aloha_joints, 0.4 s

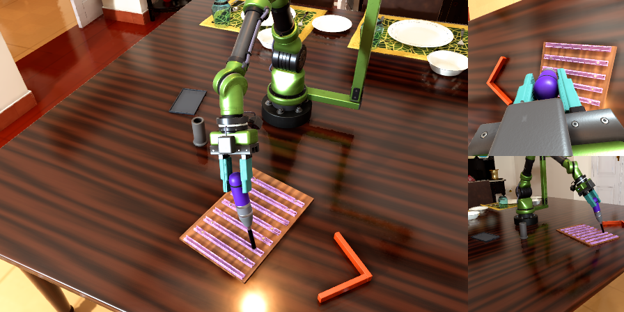R joints 4 22 6 98 16 36 -27, 532 59 186, 50 26 -82, 7 -96 -26, 35. Camera 1064 321 819, -66 -33 -68, -41 91 -4
[0.073, 0.375, 0.096, 1.713, 0.278, 0.636, -0.473, 0.37]

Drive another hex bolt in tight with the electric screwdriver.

[-0.112, 0.436, -0.025, 1.559, 0.020, 0.786, -0.272, 0.00]
